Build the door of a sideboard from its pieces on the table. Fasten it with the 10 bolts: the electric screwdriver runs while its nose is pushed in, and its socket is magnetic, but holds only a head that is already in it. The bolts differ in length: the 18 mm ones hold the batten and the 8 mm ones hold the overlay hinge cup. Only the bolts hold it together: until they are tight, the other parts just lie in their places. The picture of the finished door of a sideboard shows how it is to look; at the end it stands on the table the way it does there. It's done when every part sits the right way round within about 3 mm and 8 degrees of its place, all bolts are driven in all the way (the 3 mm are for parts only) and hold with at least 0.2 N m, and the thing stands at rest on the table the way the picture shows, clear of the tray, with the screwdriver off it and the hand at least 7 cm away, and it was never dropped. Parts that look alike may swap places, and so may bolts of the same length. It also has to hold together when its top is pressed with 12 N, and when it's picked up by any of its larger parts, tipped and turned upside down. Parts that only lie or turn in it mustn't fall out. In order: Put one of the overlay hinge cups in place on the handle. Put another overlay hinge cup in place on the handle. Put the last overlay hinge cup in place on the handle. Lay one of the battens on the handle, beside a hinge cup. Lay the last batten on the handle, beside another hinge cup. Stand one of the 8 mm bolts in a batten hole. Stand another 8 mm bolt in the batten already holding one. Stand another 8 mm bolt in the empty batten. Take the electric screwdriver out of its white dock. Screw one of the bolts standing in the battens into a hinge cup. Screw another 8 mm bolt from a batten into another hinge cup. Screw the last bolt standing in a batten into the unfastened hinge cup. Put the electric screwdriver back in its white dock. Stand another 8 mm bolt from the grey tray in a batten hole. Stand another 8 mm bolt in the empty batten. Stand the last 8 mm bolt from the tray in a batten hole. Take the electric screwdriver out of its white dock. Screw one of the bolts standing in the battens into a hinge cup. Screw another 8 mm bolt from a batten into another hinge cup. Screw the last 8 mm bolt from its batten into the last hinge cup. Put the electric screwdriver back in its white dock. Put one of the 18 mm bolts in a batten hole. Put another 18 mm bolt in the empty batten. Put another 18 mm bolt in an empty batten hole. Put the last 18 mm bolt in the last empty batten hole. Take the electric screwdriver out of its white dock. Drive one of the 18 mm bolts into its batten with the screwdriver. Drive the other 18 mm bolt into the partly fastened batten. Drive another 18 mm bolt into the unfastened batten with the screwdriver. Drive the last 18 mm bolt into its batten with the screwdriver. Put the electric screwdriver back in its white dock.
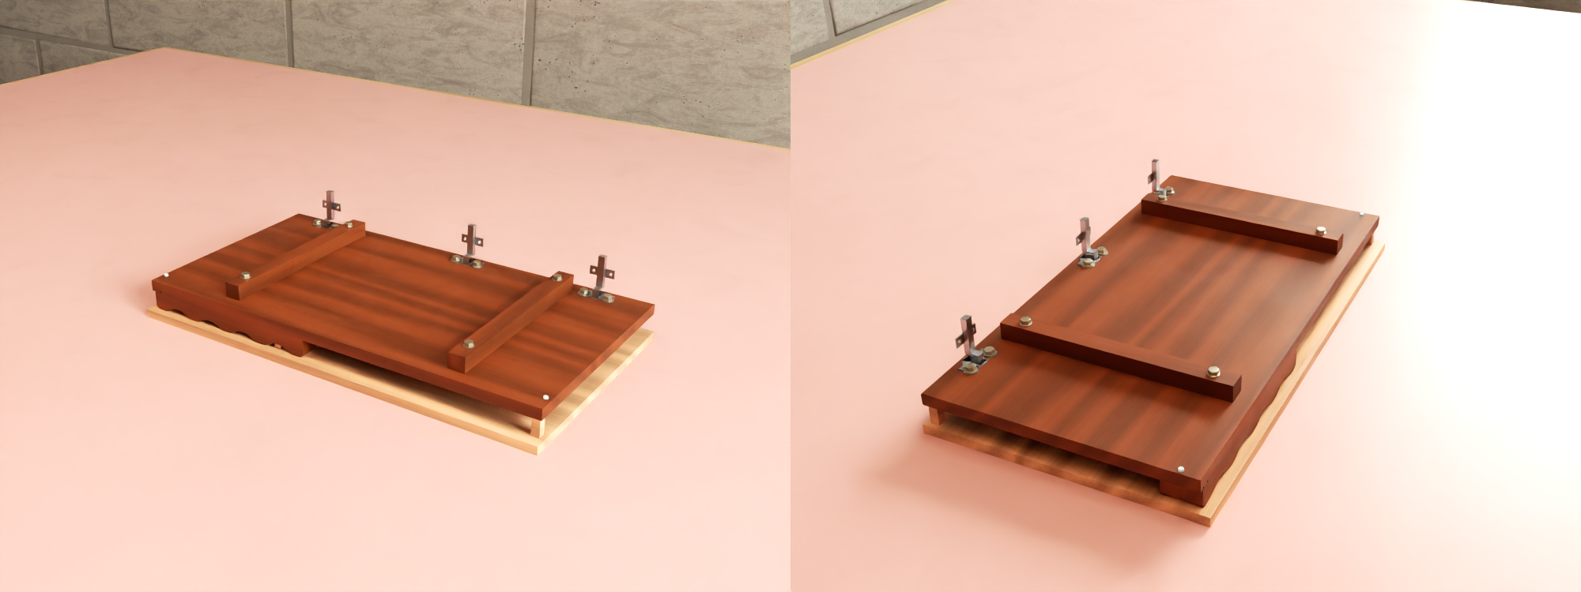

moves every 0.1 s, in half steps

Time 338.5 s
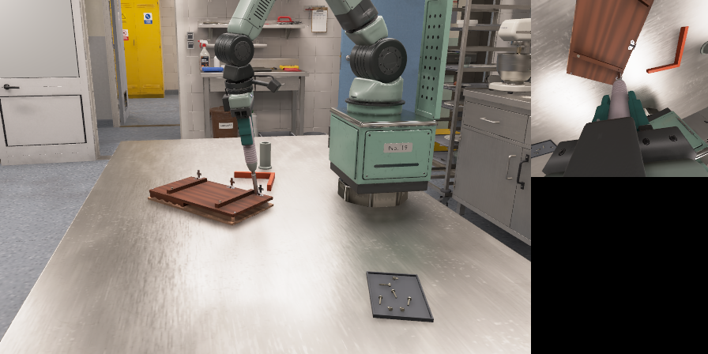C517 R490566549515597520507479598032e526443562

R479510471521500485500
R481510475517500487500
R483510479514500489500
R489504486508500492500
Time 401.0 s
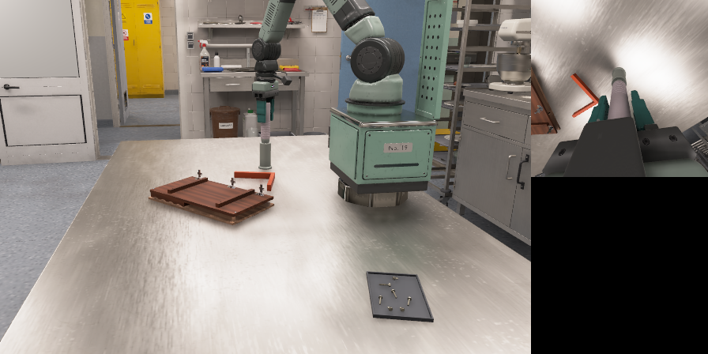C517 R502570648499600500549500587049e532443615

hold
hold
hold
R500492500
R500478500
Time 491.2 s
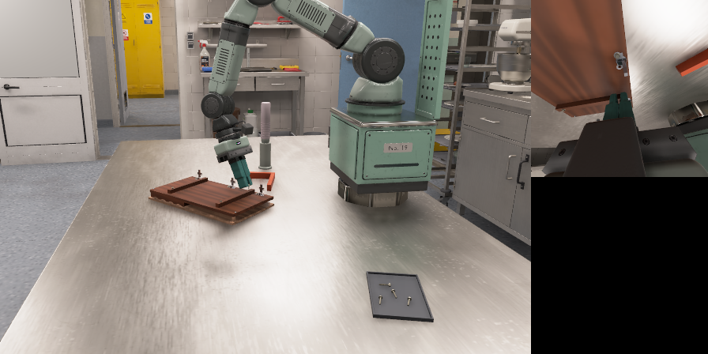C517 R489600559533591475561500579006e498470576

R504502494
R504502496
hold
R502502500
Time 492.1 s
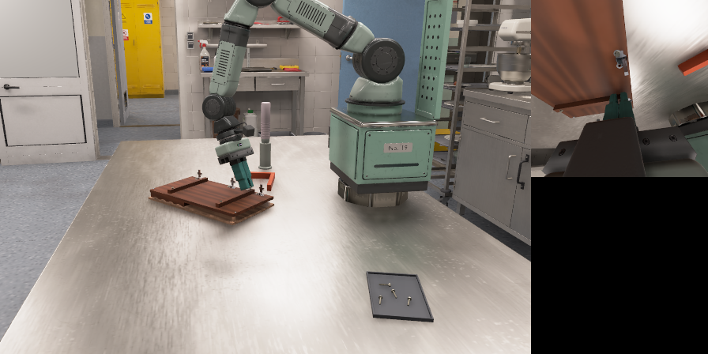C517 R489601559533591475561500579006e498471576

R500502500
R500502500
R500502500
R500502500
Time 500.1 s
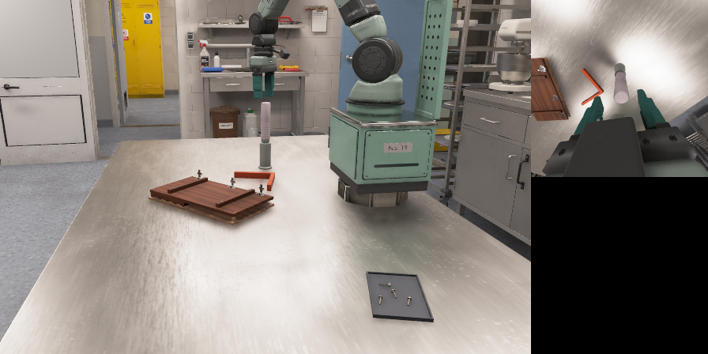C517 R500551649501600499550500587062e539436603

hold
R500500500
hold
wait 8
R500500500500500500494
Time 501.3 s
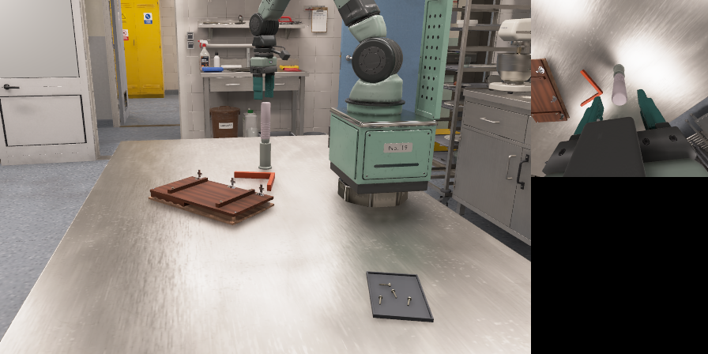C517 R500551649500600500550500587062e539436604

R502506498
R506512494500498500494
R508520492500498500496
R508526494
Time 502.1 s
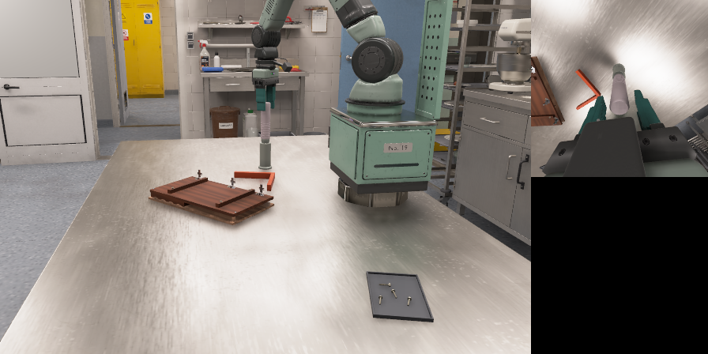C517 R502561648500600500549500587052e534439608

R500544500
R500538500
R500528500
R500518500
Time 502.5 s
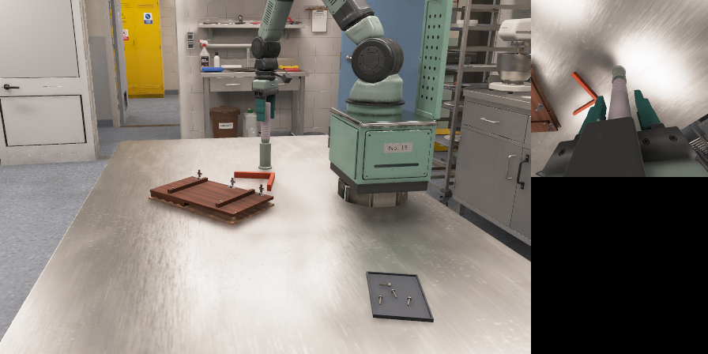C517 R502569648500600500549500587052e530443611

R500510498
hold
hold
hold
hold
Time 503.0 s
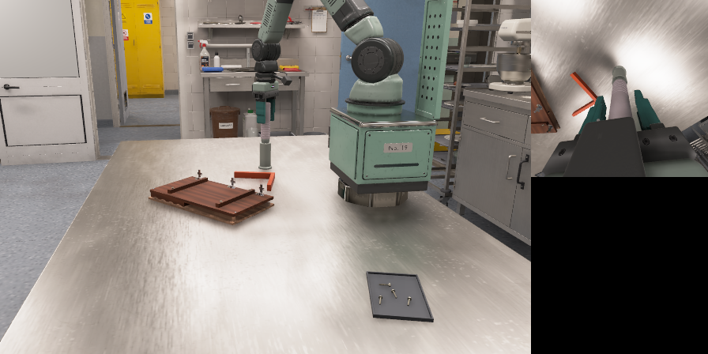C517 R502571647500600500549500587052e530444612

R500498502500500500460
R500500502500500500460
R500500500500500500460
R500500500500500500468
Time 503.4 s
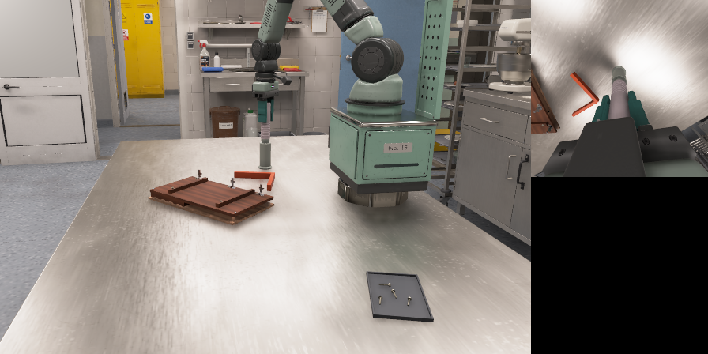C517 R502571648500600500549500587032e530444612

hold
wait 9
R500498498
R500486500
R500468500
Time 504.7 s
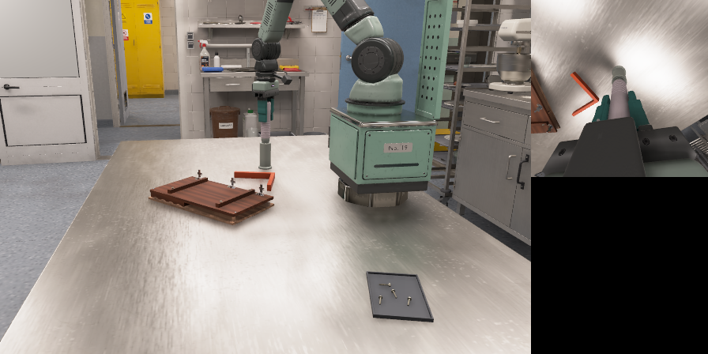C517 R502569648500600500549500587032e530444611

R500444502
R500428500
R498420500
R498418498
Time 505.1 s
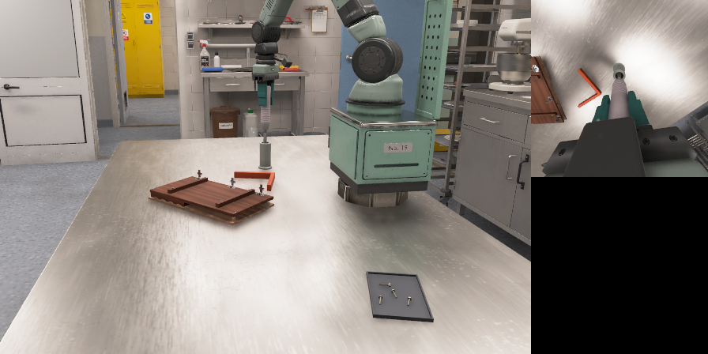C517 R502555648500600500549500587032e537437606

R498418500
R500420496
R497438466500496500500
R491460430500490500500
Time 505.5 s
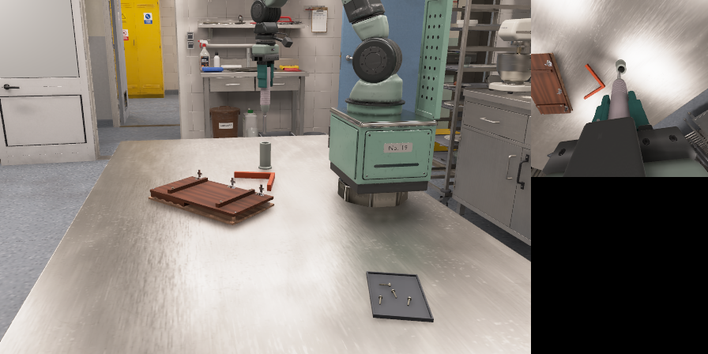C517 R501541643500600500548500588032e546432599

R486480403500486500500
R486490399500486500500
R486496397500486500500
R486500397500486500500
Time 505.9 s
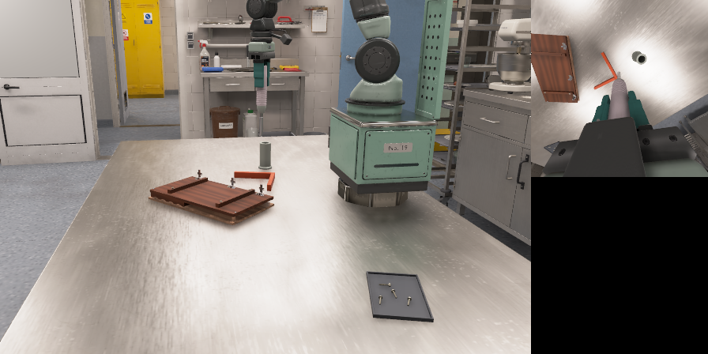C517 R498539623500600501538499592032e552428591

R484500397500486500500
R484502395498486500500
R486504395498486500500
R488508395498486500500
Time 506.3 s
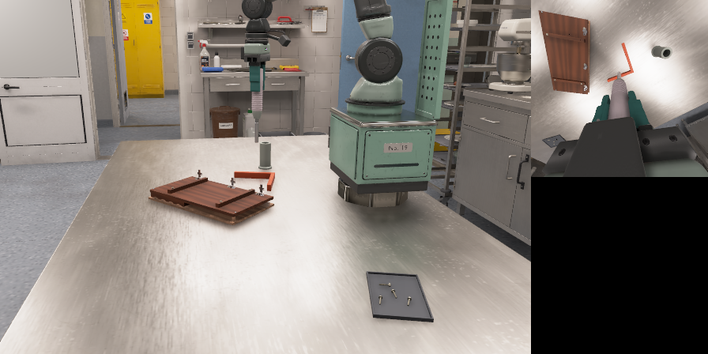C517 R495540601500600500529500596032e554427585

R486510397500486500500
R486512401500486500500
R486516397500486500500
R486520399498486500500
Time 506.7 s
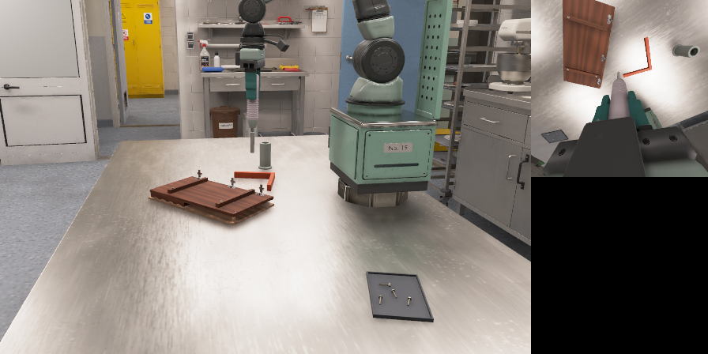C517 R492543580500600501520499598032e552428580

R484528401498486500500
R485534407500486500500
R489542420500488500500
R491546432500490500500
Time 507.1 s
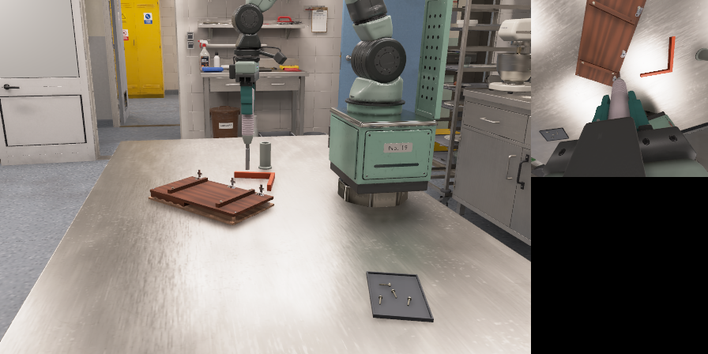C517 R490551562500600500510500599032e544431574

R494546458
R497542476
R498530492498498500500
R500518498
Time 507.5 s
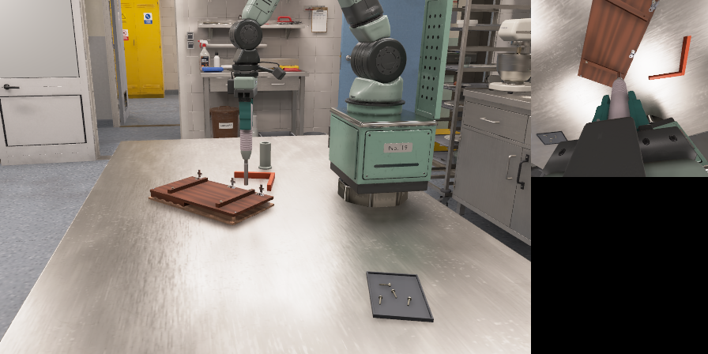C517 R489559558500600500508500600032e536435570

R500506502
hold
R500498500
hold
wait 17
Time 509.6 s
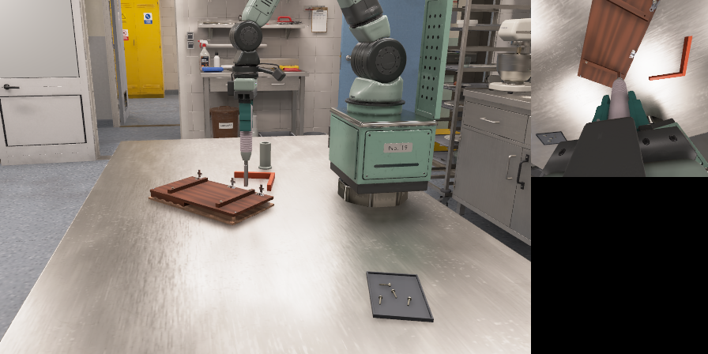C517 R489560558500600500508500600032e535435571

R504498500
R508500500
R512502500
R510502500
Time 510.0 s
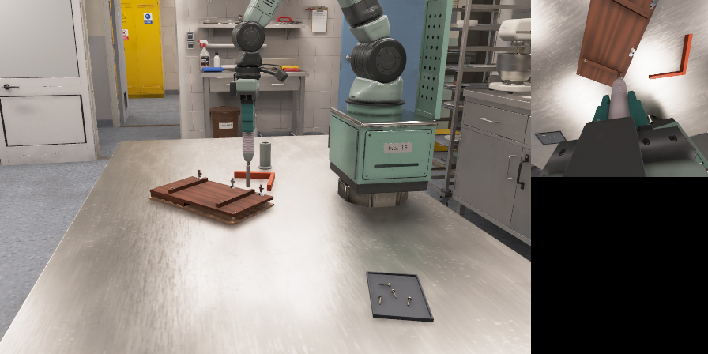C517 R491560558500600500508500600032e536435571

R508502500
R506502500
R504502500
R502502500
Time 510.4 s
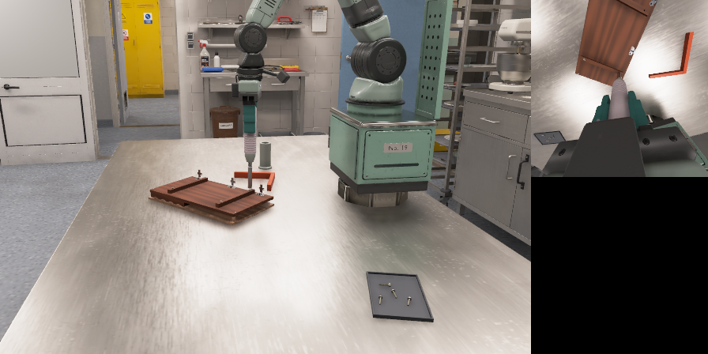C517 R492561558500600500508500600032e536435570

R500502500
R500502500
hold
R500500500
R500500500
R500502500
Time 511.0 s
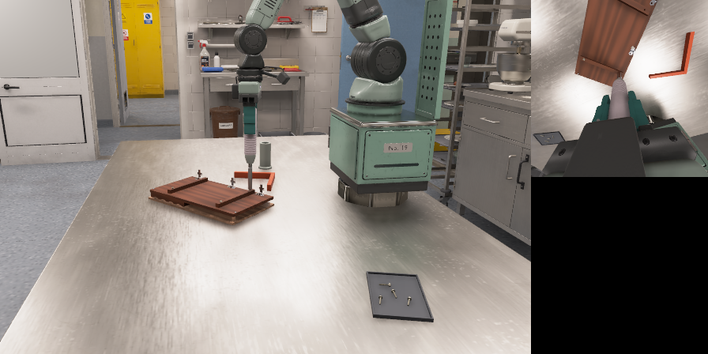C517 R492562558500600500508500600032e535435570

R500498500
hold
hold
hold
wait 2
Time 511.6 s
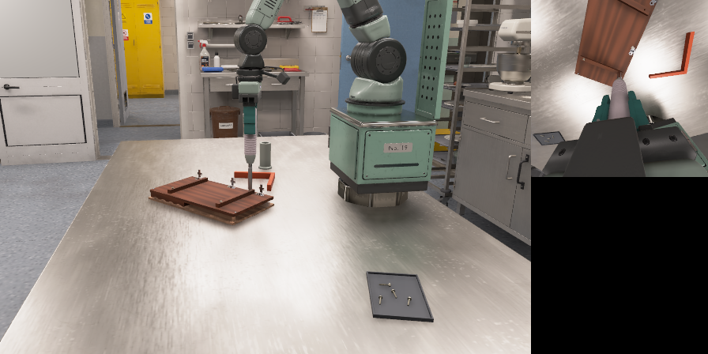C517 R492562558500600500508500600032e535435570

hold
R500502500
R500504500
R500508500
R500508500
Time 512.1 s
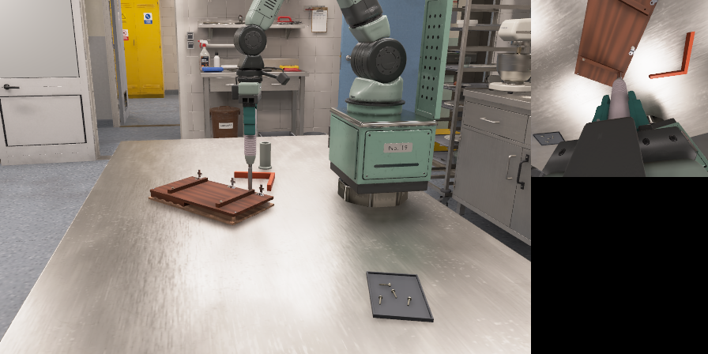C517 R492562558501600500508500600032e535435570

hold
R500506498
R500506498500500502500
R498504500
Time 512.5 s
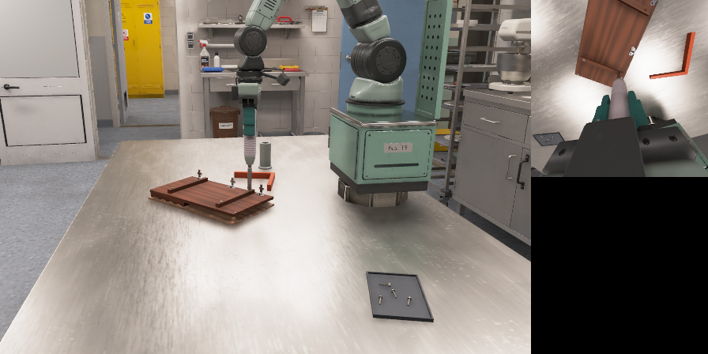C517 R492563558500600500508500600031e535436570

R502502500
R500500500
R498500502
hold
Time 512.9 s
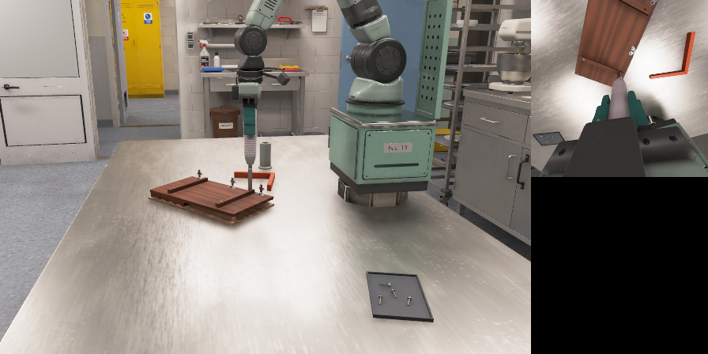C517 R492562558500600500508500600032e535435570

hold
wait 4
R500494500
R500484500
R500476500
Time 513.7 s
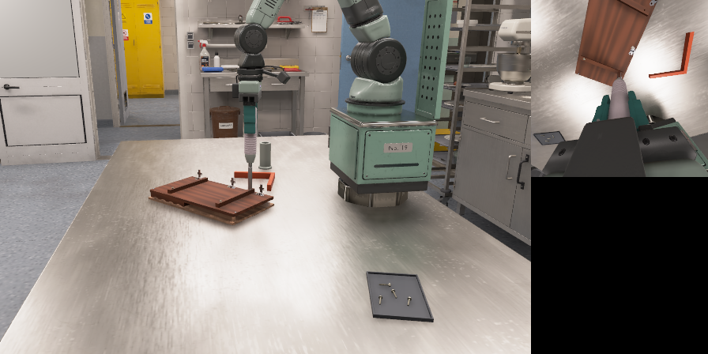C517 R492561558500600500508500600032e536435570

R500474500
R500476500
R502478500
R512482496502500498500
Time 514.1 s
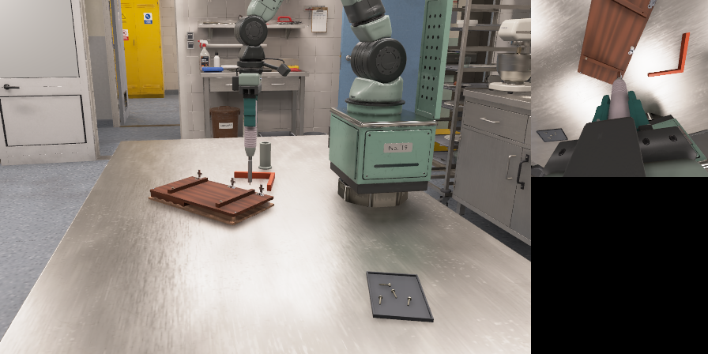C517 R492556558500600500508500600032e540433571

R522490489
R533500483
R539508483500500498500
R528514489
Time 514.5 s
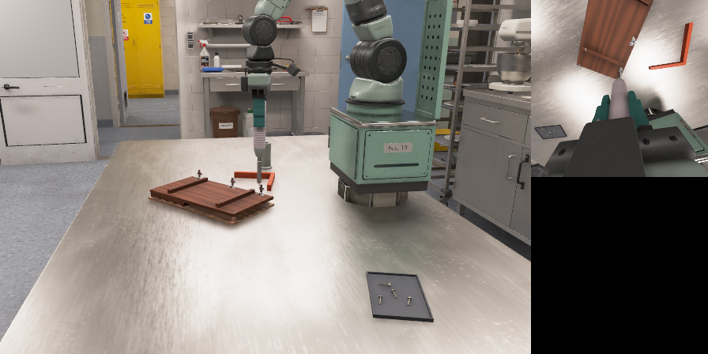C517 R499557555501600500508500600032e543432570

R512520494
R502520498
R500516500
R498508500
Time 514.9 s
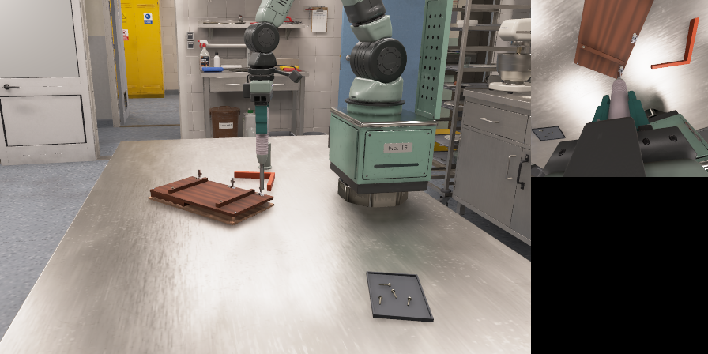C517 R499561554501600500508500600032e540433569

R500502500
hold
hold
hold
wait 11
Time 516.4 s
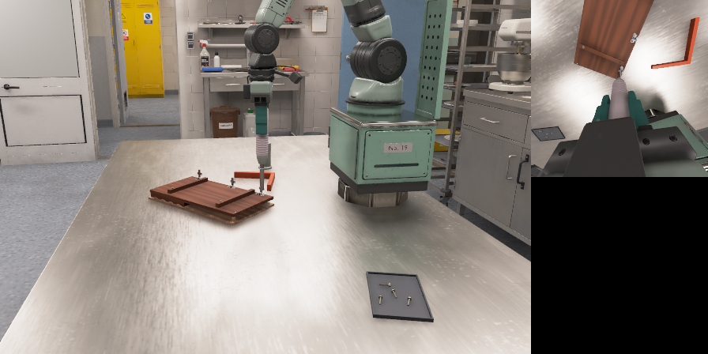C517 R499561554501600500508500600032e540433569

hold
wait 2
R500500500
R500504502
R502506502
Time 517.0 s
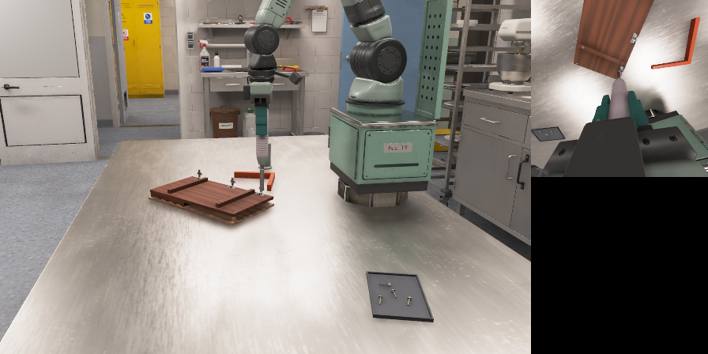C517 R499562554501600500508500600032e539434569

R502506502
R502506502
R500506502
R500504500
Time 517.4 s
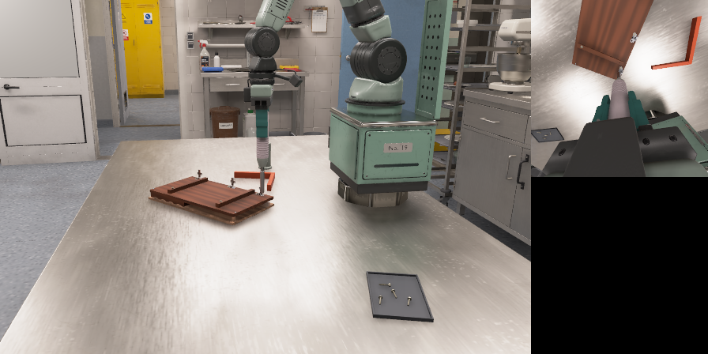C517 R500564555501600500508500600032e538434568

R500502500
R500502500
hold
R500502500
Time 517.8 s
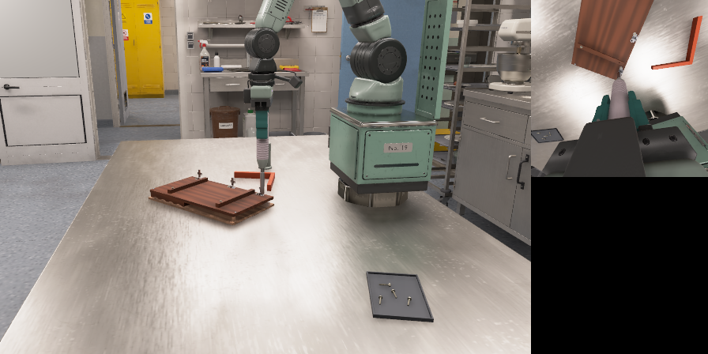C517 R500564555501600500508500600032e537435568

hold
hold
hold
hold
hold
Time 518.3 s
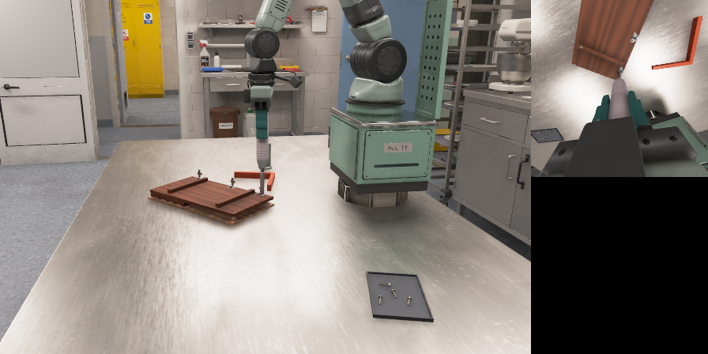C517 R500564555501600500508500600032e537435568

hold
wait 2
R500504500
R500506500
hold
